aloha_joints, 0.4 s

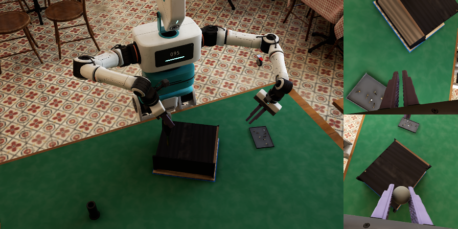R joints 125 45 -112 89 -47 78 129, 483 -160 1085, -1 41 -91, 100 1 0, 33. L joints 90 58 -96 81 -60 84 -38, 468 280 906, -18 -45 -88, -81 -44 39, 9. Torso joints 342. Base. Camera 1446 -502 2160, -66 24 -71, 36 93 -2
[1.570, 1.010, -1.678, 1.409, -1.048, 1.470, -0.669, 0.07, 2.175, 0.784, -1.954, 1.559, -0.823, 1.367, 2.244, 0.26, 0.342, 0.000, 0.000, 0.000]

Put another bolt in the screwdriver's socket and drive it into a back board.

[1.641, 1.032, -1.826, 1.562, -1.401, 1.387, -0.187, 0.08, 2.147, 0.867, -1.970, 1.529, -0.857, 1.407, 2.144, 0.01, 0.340, 0.000, 0.000, 0.000]
